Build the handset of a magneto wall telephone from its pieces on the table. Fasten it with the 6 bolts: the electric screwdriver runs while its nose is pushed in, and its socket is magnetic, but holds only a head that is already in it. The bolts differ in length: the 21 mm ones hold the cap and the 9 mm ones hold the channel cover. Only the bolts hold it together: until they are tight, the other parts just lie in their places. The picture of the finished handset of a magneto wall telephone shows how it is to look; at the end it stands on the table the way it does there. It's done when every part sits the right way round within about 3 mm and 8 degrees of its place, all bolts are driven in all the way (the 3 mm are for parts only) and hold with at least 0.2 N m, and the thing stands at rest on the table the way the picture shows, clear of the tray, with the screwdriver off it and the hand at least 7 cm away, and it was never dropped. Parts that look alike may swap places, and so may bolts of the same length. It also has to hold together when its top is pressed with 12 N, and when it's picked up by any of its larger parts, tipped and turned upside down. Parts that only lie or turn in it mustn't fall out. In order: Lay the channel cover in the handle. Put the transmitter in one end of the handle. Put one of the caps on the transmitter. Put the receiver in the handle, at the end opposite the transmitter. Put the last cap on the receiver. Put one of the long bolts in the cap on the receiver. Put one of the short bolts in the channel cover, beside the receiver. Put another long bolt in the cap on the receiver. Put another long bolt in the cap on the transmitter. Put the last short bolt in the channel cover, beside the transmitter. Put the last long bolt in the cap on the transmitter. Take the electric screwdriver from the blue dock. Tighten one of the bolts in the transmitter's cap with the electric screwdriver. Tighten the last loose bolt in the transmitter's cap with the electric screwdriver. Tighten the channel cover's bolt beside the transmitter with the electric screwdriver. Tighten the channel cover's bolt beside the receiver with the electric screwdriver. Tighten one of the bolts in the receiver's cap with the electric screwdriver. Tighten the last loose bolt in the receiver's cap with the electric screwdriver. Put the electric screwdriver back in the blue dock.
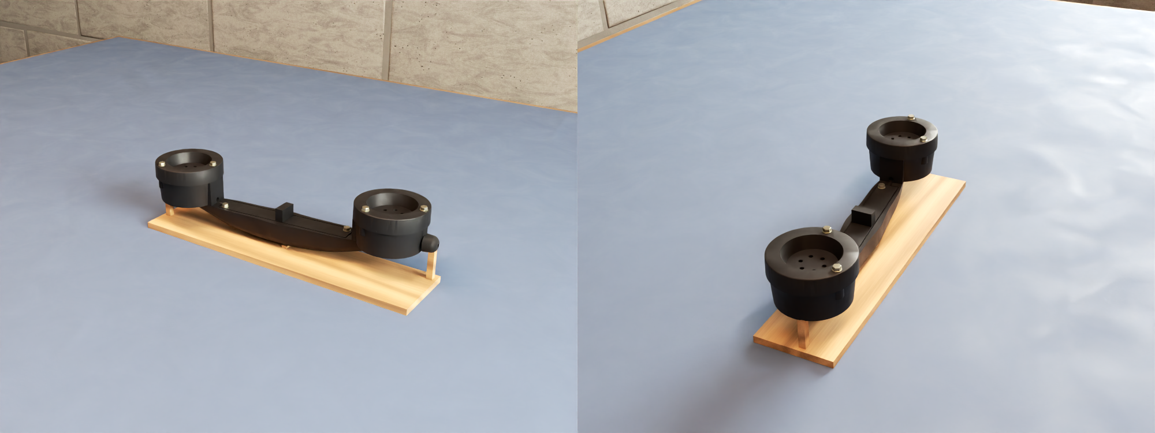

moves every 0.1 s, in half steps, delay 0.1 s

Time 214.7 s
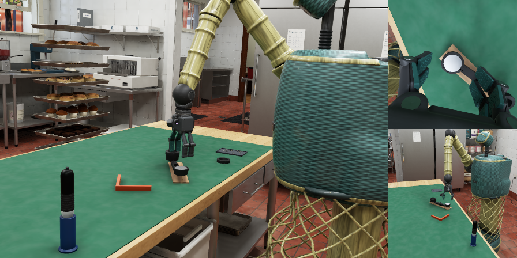C511 R494593627500600500441500581085e536429664

R525502546495478505500
R532502558493470506503
R537504565493466506500
R540506567495466505503
R540506567493466506500e529502584
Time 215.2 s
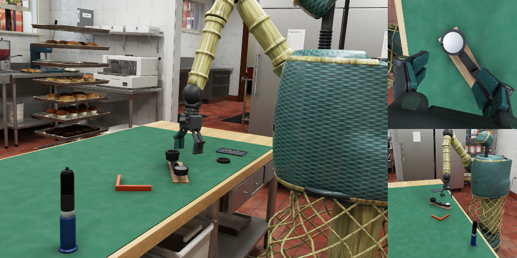C511 R503594643495600494421500561097e541427681

R538506567493466506503e531510602
R538510567493466506500
R535512566493466504505
R535510564492466502500
R536510566492466502500e560542630
